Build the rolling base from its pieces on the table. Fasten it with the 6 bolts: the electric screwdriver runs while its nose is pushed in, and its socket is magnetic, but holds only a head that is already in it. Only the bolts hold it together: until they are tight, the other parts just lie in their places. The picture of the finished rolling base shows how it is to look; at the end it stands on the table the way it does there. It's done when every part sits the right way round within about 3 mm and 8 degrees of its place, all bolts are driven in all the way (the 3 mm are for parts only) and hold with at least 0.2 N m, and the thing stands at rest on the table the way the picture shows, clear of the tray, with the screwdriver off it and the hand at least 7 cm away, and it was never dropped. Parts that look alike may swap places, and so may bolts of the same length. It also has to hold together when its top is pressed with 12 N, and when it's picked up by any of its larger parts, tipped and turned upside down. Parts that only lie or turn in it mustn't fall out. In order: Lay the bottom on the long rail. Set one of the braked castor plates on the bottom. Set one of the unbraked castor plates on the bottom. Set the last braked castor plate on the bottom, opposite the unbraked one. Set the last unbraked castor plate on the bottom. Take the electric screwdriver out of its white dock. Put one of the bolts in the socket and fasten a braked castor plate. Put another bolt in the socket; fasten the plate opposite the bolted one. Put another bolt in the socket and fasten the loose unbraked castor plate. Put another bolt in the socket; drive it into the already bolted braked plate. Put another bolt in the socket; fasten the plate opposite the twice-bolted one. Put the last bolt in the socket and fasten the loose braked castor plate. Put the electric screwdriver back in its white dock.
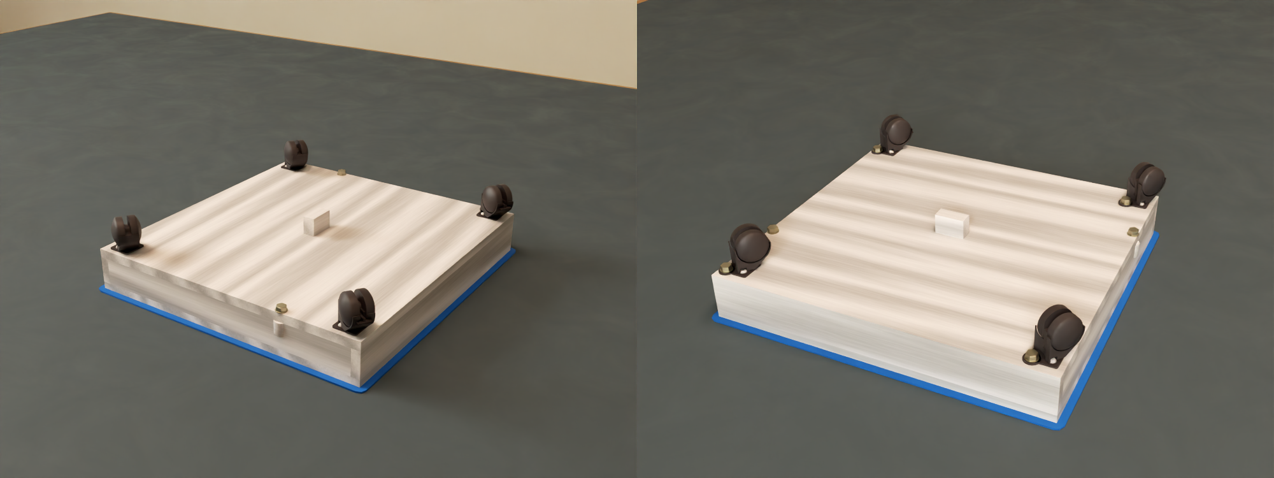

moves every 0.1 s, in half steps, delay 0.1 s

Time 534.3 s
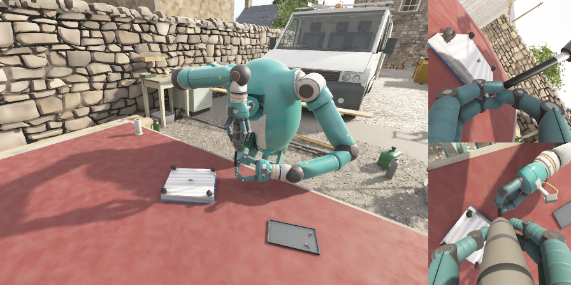C525 R525585436501600497562497422024t500479645i512521646m488520646e469538486 L525617438401500517509416554000t500504629i512497630m488497629e650608459

R501500501500522500500
Lt500495497
R500498500
hold
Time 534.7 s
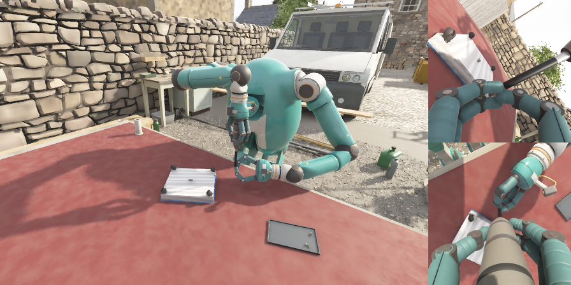C525 R525585436500600497554497416024t500479645i512521646m488520646e469538486 L525617438401500517509416554000t500504629i512496630m488497630e650608459

Re520582495 Li500504498
R500500500500508500500 Lt500496498
R499502501500522500500 L500502500501500499500m500503499
R501496501500528500500 L499498501t500497498
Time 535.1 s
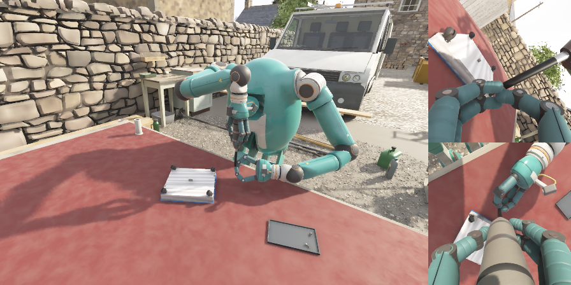C525 R525585436500600497548497412024t500479645i512521646m488520646e471549486 L525617438401500517509416553000t500503629i512496630m488497630e650607459

R501500501500532500500 Lt500498498i500503498m500502499
R503500500500532500500
R501498501500532500500
R501498501500532500500 Lt500497498
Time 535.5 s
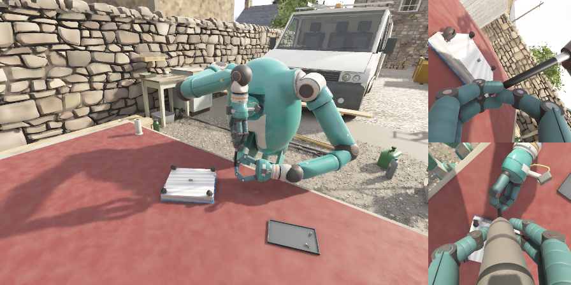C525 R525585436499600497526498403024t500479645i512521646m488520646e472549485 L525617438401500517509416553000t500504629i512496630m488497630e650607459

R500500503499532499500 Lt500496497i500504498m500503498
R500500503499532499500
R500498503500532500500
R500498500500532500500
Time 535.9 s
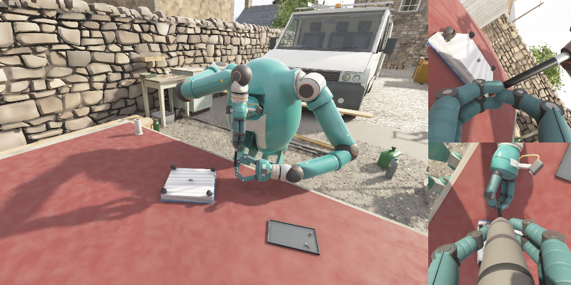C525 R525585437498600497499497400024t500479645i512521646m488520646e472550485 L525617438401500517509416553000t500504629i512497630m488497630e650607459

R501500499500532500500
R501500499500532500500
R503498500500532500500
R503498500500534500500
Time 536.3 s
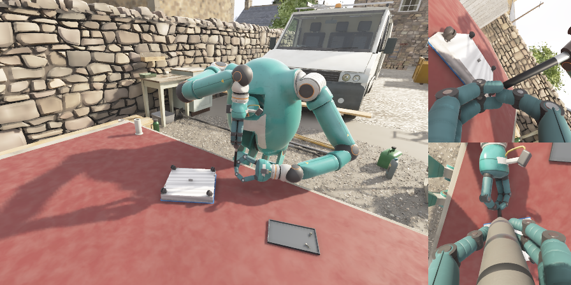C525 R525585437498600498475497403024t500479645i512521646m488520646e473551485 L525617438401500517509416553000t500504629i512497630m488497630e650607459

R501498501500532500500
R501498501500532500500
R501500501500532500500
R501500501499532499500
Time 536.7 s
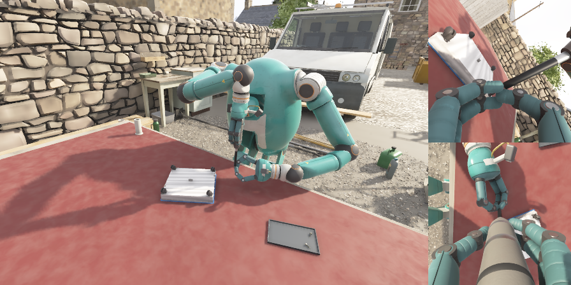C525 R525585437497600498455497411024t500479645i512521646m488520646e474552485 L525617438401500517509416553000t500504629i512497630m488497630e650607459

R501498501499532499500
R500498500
R500498500500494500500
R500500500500484500500
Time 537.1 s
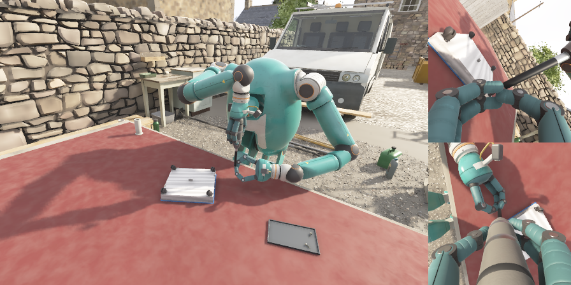C525 R525585437497600498445497417024t500479645i512521646m488520646e474552485 L525617438401500517509416553000t500504629i512497630m488497630e650607459

hold
R500498500
hold
hold
Re513524499 Lt500497498i500503498m500502499
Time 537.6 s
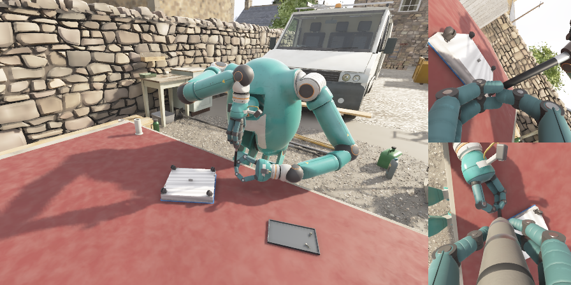C525 R525585437497600498448497415024t500479645i512521646m488520646e474552485 L525617438401500517509416553000t500504629i512497630m488497630e650607459

Lt500498499i500502499
L500502500t500499499i500501499m500501500
L500506500
L500512500t500500499m500501500
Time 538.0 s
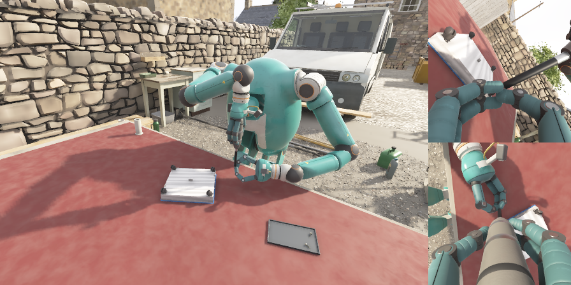C525 R525585437497600498448497415024t500479645i512521646m488520646e476555485 L525618438401500517509416553000t500505629i512496630m488497630e649607460

L500518500
L500518500t500499500i500501500
L500516500i500502500
L500512500t500499500i500499500m500500499
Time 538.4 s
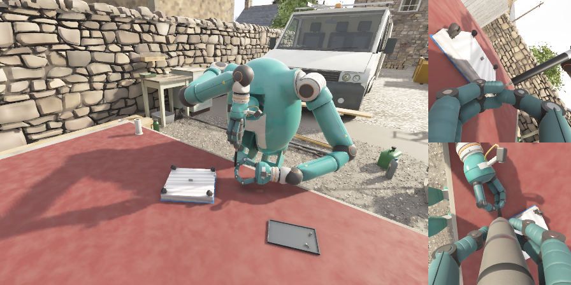C525 R525585437498600498448497415024t500479645i512521646m488520646e476556485 L525621438401500517509416553000t500505629i512497631m488497630e648609461

L500508500i500499500m500499500
Lt500500499
Lm500501500
Lm500501500
hold
Lt500499500
hold
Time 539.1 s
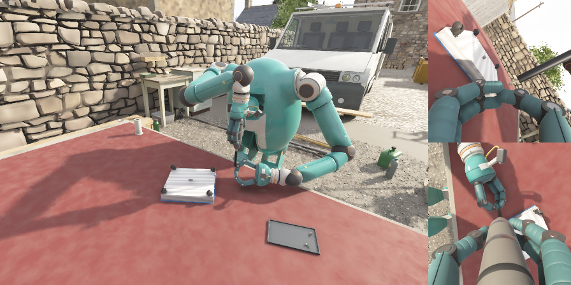C525 R525585437498600498448497415024t500479645i512521646m488520646e476556485 L525622438401500517509416553000t500505629i512496630m488496630e648609462

hold
hold
hold
hold
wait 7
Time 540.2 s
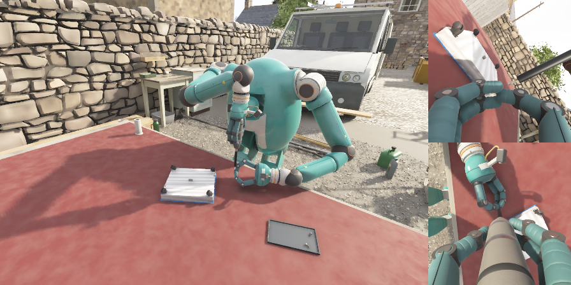C525 R525585437498600498448497415024t500479645i512521646m488520646e476556485 L525622438401500517509416553000t500505629i512496630m488496630e648609462

hold
hold
Rt500521491
hold
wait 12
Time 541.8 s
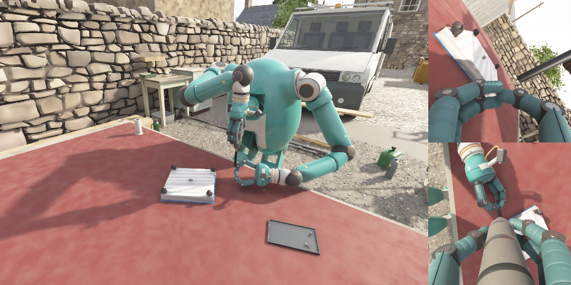C525 R525585437498600498448497415024t500479645i512521646m488520646e476556485 L525622438401500517509416553000t500505629i512496630m488496630e648609462

hold
hold
hold
hold
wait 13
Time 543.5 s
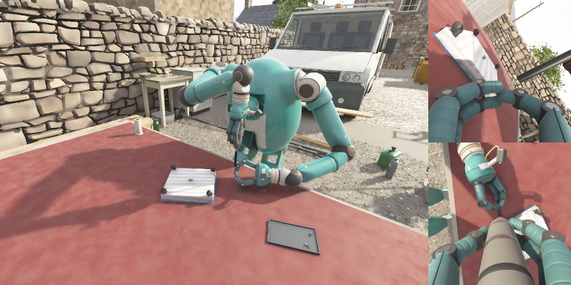C525 R525585437498600498448497415024t500479645i512521646m488520646e476556485 L525622438401500517509416553000t500505629i512496630m488496630e648609462

hold
hold
hold
hold
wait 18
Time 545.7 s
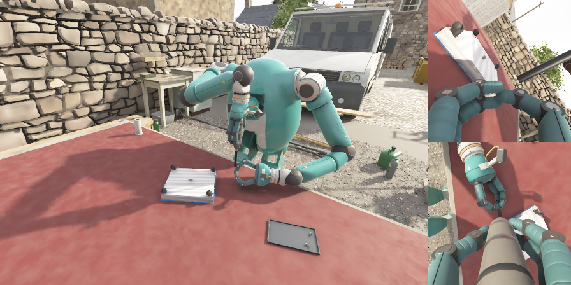C525 R525585437498600498448497415024t500479645i512521646m488520646e476556485 L525622438401500517509416553000t500505629i512496630m488496630e648609462

hold
hold
hold
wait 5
R499488499e496484499 L501498499504500499500
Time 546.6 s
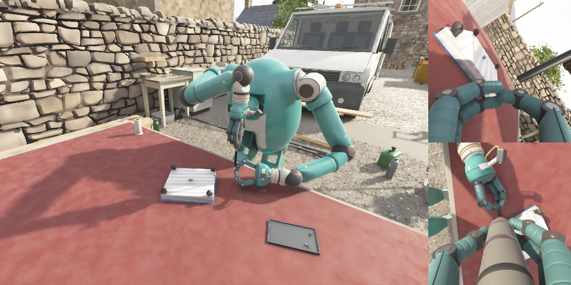C525 R525585437498600498448497415024t500479645i512521646m488520646e476556485 L525622438401500517509416553000t500505629i512496630m488496630e648609462

R496472499e490462498 L504496496509500494500
R472470491e472446505 L509494489517498489500
R440486481501498499500e452442519 L514492480530498482500
R411504474e442442529 L522490474541496474500
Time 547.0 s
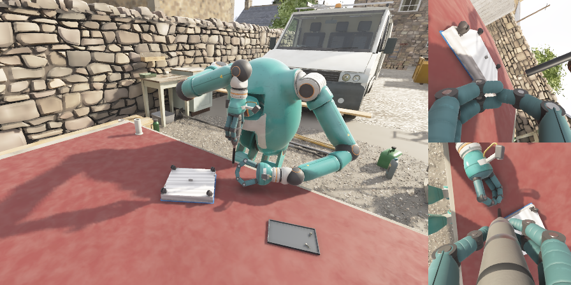C525 R516581434498600499449498414024t500479645i512521646m488520646e470546486 L527621434402508516499407537000t500505629i512496630m488496630e651604456

R403508471e446442533 L526486467550492468500
R402512470e457460530 L529486464556490466500
R402510470 L529484464557486464500
R402512470 L529484464556482466500t500501500m500499500
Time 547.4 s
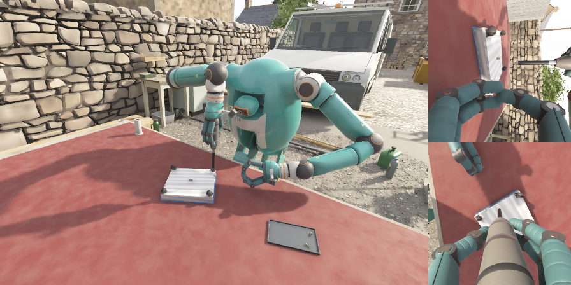C525 R498584428498600499449498414024t500479645i512521646m488520646e461538492 L532619428404525515475403502000t500505629i512496630m488496630e658583437

R400512471 L529486461556480466500
R400512471 L529488461556478466500t500505500i500495500m500495500
R403510471 L528490462553476466500t500503500i500497500m500497500
R404510473 L529492464551472467500t500505500i500494500m500495500
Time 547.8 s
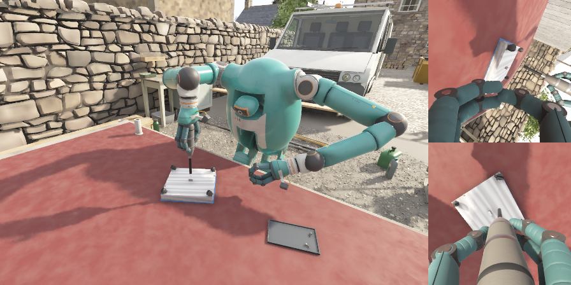C525 R473587421499600499449498414024t500479645i512521646m488520646e458539494 L540616418412545513454424454000t500508629i512493630m488493630e657558425

R406512471 L530492462551468467500t500501500i500498500m500499500
R421516476 L530496462550466466500t500503500i500497500m500497500
R447522482 L529498461549464467500t500501500i500499500m500499500
R475524491 L529500461544462468500t500502500i500498500m500498500
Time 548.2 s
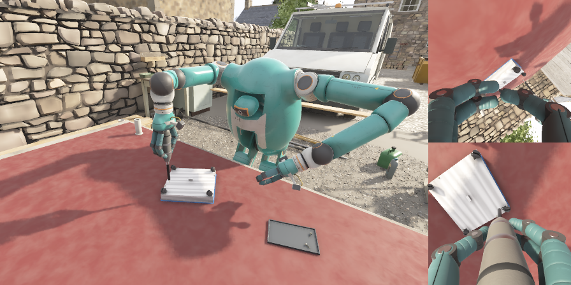C525 R459591417499600499449498414024t500479645i512521646m488520646e460539492 L545616411420559511455454423003t500511629i512491630m488491630e652539419

R493522496 L530502462544458468500i500499500
R499512499 L529500461543456467500t500502500i500498500m500498500
R500504500 L529502461542454468500t500501500i500499500m500499500
L529502461539450468500t500501500i500499500m500499500e482468493
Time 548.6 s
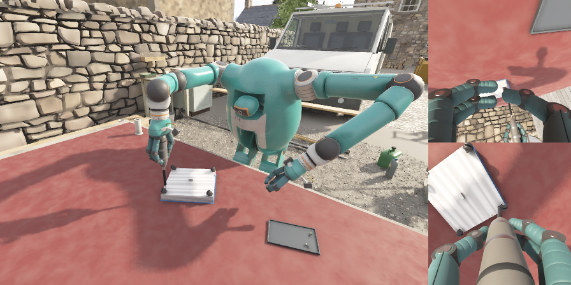C525 R458594416498600499449498414024t500479645i512521646m488520646e461541492 L552616402433574508477490403006t500512629i512489631m488489630e649530418

L529504464536448468500i500499500
L526502461532448469500
R501502501 L528508462532446469500t500501500m500499500
L526506461529444472500
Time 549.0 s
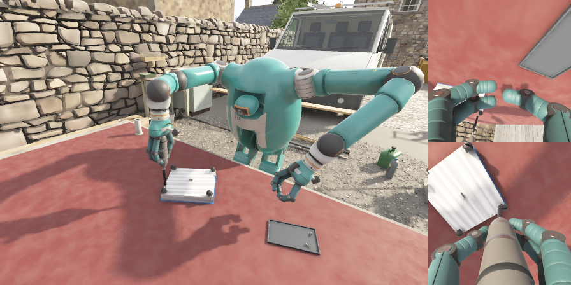C525 R458595417498600499449498414024t500479645i512521646m488520646e461541492 L559618394449586505517516403007t500513629i512488631m488489631e645525416

L525506462526442472500
L526508464522440471500
L526510464520440472500
L527514465516438473500
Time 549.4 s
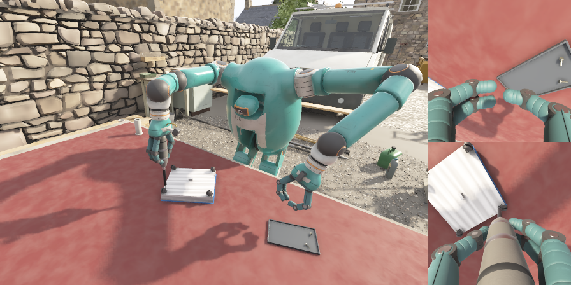C525 R458594416498600499449498414024t500479645i512521646m488520646e461541492 L565620385468595502565523427008t500513629i512488631m488488631e640524414

L526516464513438473500
L526518464510436473500e462496484
Re494498500 L525518465507438476500
L525516465505436476500e459498484
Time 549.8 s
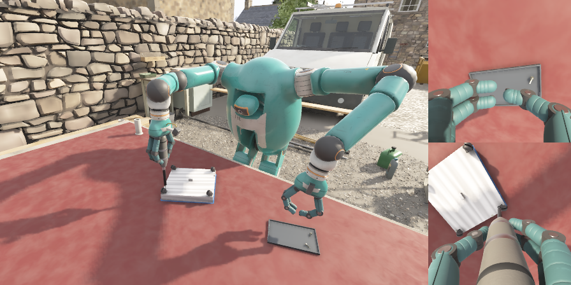C525 R458594416498600498449498414024t500479645i512521646m488520646e461540492 L571623378484599498591514461008t500513629i512488631m488488631e633524411

L527520465503436475500
L522512462498438477500
L526522469495438477500
L519526476495452483500
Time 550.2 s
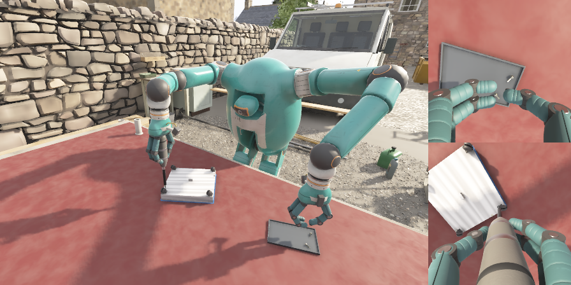C525 R458594417498600499449498414024t500479645i512521646m488520646e461541492 L577628370504600495600497508008t500513629i512488631m488488631e624525408

L509528486497476491500
L503524497500492497500
hold
hold
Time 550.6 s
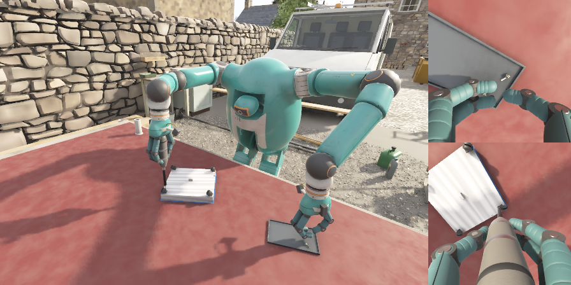C525 R458594416498600499449498414024t500479645i512521646m488520646e461541492 L578632368508600495598493519008t500513629i512488631m488488631e621528406

hold
hold
hold
hold
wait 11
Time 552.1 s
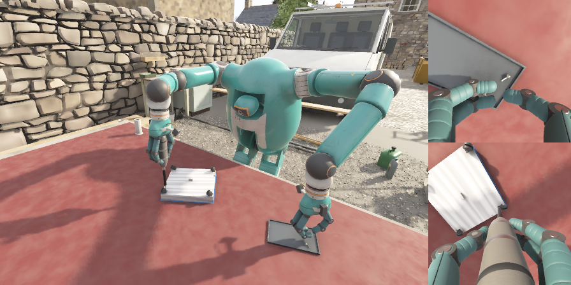C525 R458594416498600499449498414024t500479645i512521646m488520646e461541492 L578632368508600495598493519008t500513629i512488631m488488631e621528406

hold
hold
hold
hold
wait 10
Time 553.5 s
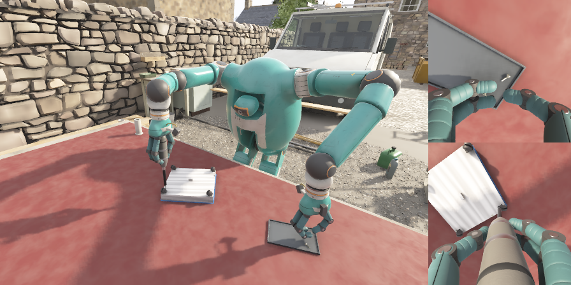C525 R458594416498600499449498414024t500479645i512521646m488520646e461541492 L578632368508600495598493519008t500513629i512488631m488488631e621528406

hold
hold
hold
hold
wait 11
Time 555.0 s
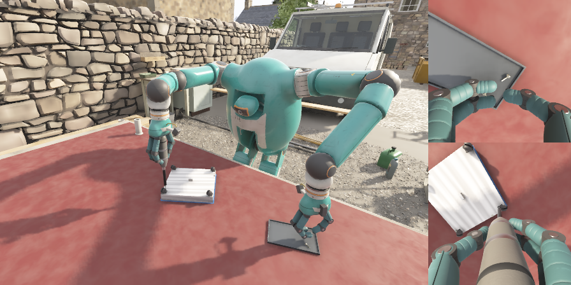C525 R458594416498600499449498414024t500479645i512521646m488520646e461541492 L578632368508600495598493519008t500513629i512488631m488488631e621528406

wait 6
R500500500
R501508501
R501514501
R499514501
